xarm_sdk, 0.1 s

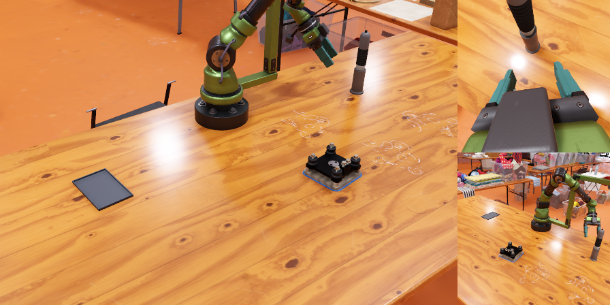R 37 428 111, 52 38 -76, 59 -81 0, 75. Camera 1199 -852 815, -68 50 -54, 59 81 1
arm.set_servo_cartesian([37.4, 427.6, 110.7, 179.9, -40.2, 36.2])
arm.set_gripper_position(681)

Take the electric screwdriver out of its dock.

arm.set_servo_cartesian([39.2, 428.5, 110.7, 179.9, -40.2, 36.2])
